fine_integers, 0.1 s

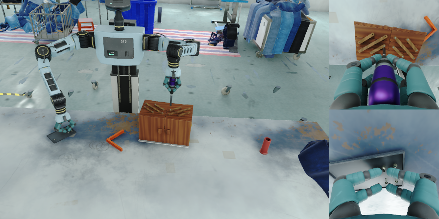R 489 -289 762, 20 16 -97, -62 79 0, 8, tips 19 -12 109, 19 12 109, -19 12 109, -19 -12 109. L 479 351 1108, -1 0 -100, 0 -100 0, 9, tips 18 12 129, 19 -12 130, -19 -6 129, -19 6 130. Base. Camera 1777 289 1832, -83 2 -56, -1 100 5
48890,-28939,76190,-9466,27352,1238,768,1858,-1184,10922,1857,1203,10912,-1857,1157,10922,-1857,-1227,10907,47949,35113,110795,31403,-62,-79,863,1810,1236,12944,1857,-1248,12985,-1857,-623,12932,-1857,572,12974,0,0,0

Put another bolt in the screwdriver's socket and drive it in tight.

48895,-29023,75944,-9465,27340,1252,111,1858,-676,10926,1857,709,10920,-1857,657,10922,-1857,-727,10907,47919,35126,110901,31407,-62,-70,0,1600,-1325,11354,2357,2803,9485,-1157,1677,11383,-1157,-2026,11220,-1,3,1
